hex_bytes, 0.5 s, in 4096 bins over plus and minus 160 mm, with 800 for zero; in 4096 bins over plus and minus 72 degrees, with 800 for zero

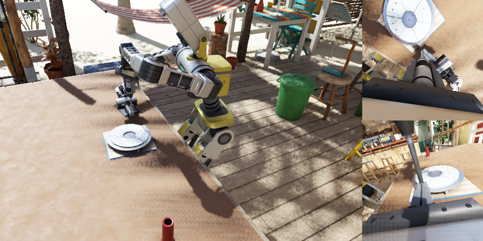R -237 795 1249, 40 13 -91, -91 0 -41, 2. L -234 651 1240, 0 100 0, -81 0 58, 33. Base. Camera 873, 2 55 83, 100 -4 0

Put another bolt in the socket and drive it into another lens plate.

800800800800800800FF77FB7FF7C7800800800CA0800800800
